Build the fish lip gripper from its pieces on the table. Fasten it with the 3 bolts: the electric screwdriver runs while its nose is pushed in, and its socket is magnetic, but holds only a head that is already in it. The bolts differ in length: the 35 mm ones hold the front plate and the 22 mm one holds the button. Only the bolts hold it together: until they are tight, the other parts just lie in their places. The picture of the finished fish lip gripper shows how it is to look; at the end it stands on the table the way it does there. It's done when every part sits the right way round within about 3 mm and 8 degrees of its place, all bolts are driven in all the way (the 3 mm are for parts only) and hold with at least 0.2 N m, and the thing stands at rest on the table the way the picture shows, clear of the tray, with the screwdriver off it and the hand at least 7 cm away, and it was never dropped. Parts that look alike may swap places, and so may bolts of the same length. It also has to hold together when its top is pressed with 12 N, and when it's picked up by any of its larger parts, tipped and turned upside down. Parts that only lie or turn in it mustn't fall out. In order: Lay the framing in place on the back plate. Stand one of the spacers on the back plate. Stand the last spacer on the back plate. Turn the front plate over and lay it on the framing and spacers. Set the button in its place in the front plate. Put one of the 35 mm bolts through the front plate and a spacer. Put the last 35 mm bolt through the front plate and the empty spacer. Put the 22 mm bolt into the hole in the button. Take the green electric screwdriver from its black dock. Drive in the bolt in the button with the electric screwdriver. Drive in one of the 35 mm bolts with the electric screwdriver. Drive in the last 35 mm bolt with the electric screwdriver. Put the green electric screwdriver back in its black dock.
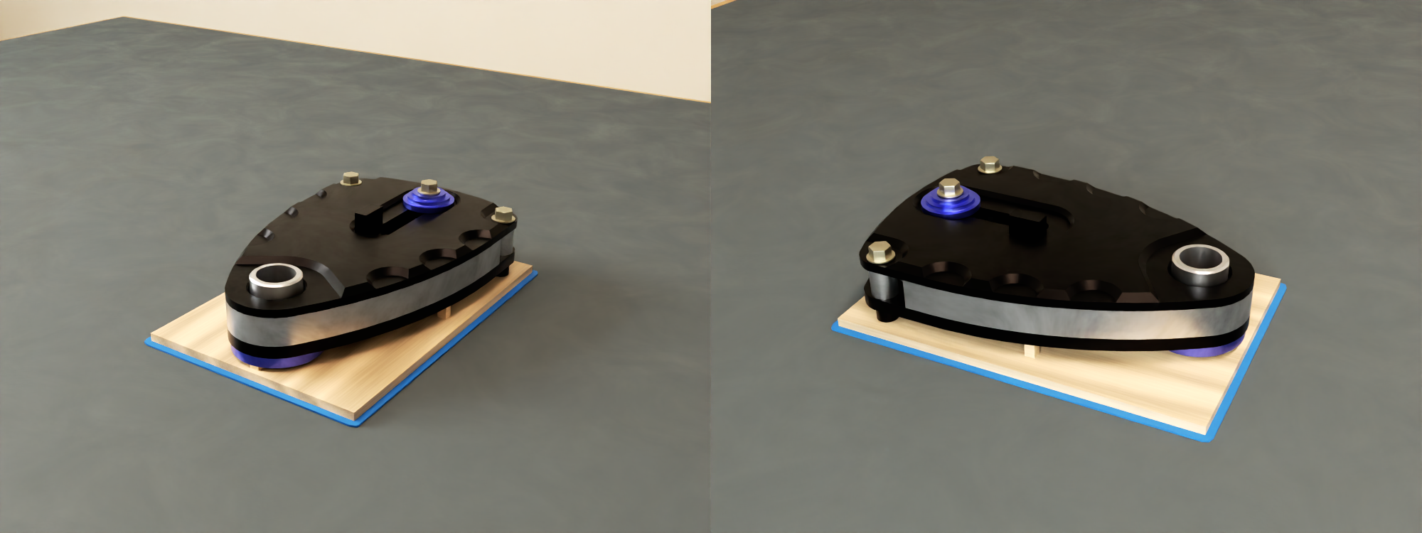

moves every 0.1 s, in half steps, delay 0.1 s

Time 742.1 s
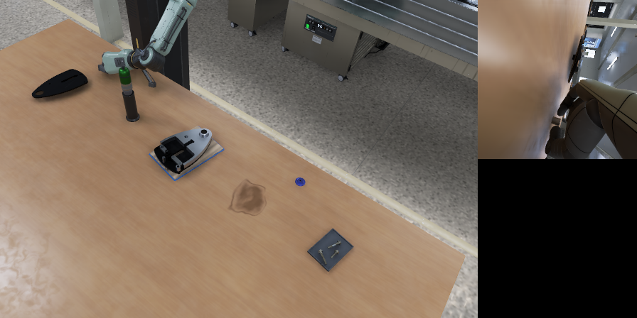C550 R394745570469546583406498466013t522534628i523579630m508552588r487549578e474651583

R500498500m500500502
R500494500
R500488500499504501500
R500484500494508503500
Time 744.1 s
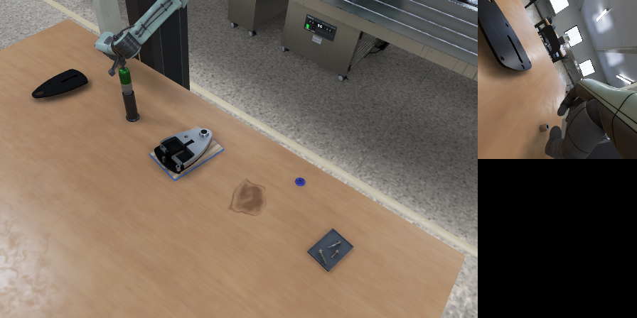C550 R396739570506586550421473555013t522534628i523579630m508552589r487549579e472650582

R501494501477528511500
R501494504480530511500
R500494503480530511500
R501494501479528510500
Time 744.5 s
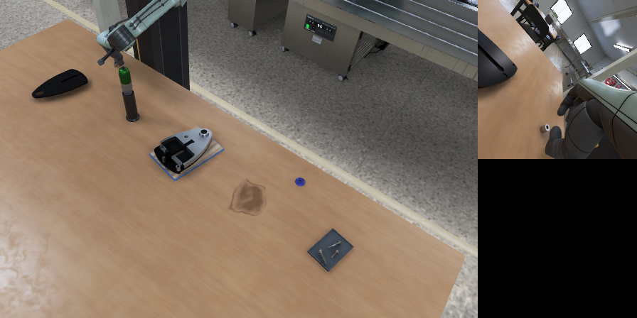C550 R397738569507594533437478575013t522534628i523579630m508552589r487549579e474651583

R501494501479528510500
R501494501480528511500
R501496501480526511500
R504496501482524510500
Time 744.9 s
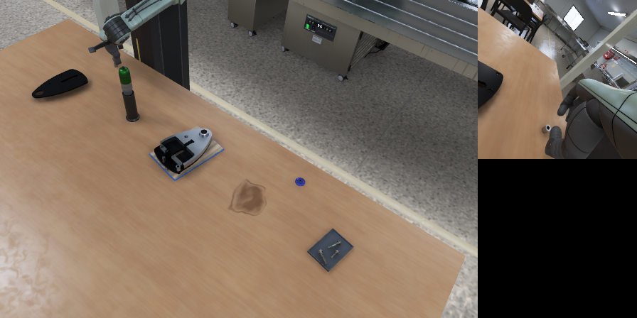C550 R398738569504599516456487589013t522534628i523579630m508552589r487549579e476651585

R501496501487518507500
R500498500493512504500
R500500500496506501500
hold
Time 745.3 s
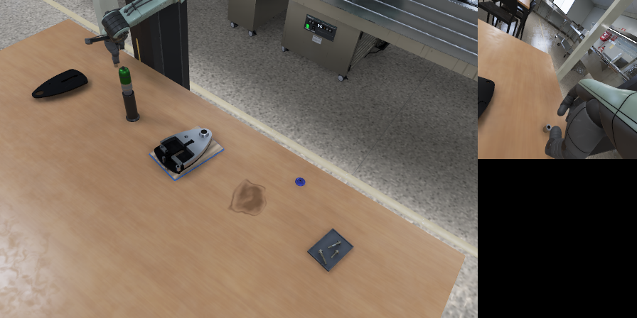C550 R398738568502600509466492594013t522534628i523579630m508552589r487549579e477651586

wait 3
Rt500500501i500501502
Rt500494508i498508510
Rt500483517i496524518
Rt502464518i497537515
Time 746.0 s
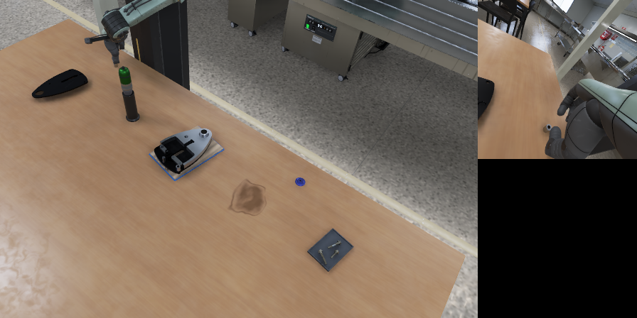C550 R398738568502600509466493594020t522530634i522586639m508552589r487549579e477651586

Rt498463510i499532506
Rt498474501i501515500
Rt497489498i501506498
Ri500503499
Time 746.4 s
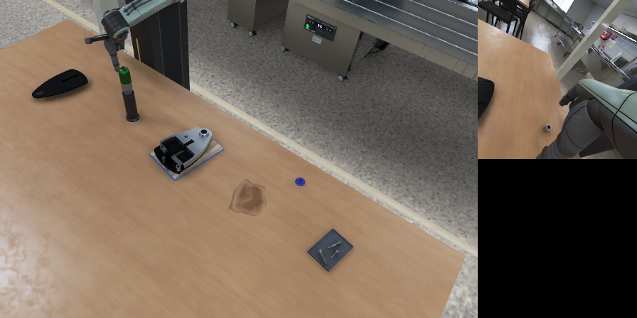C550 R398738568502600509466492594079t521489648i520622649m508552589r487549579e477651586

hold
hold
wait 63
Rt500507501i500493502
Rt500510501i500489502
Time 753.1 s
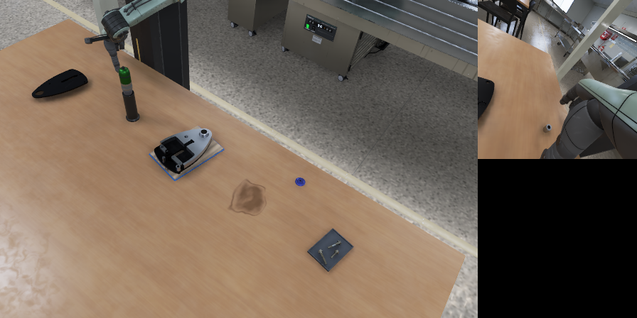C550 R398738568502600509466492594079t520489648i520623649m508552589r487549579e477651586

Rt500512501i500488501
Rt500511500i500489500
Rt500510500i500490500
Rt500510500i500490500
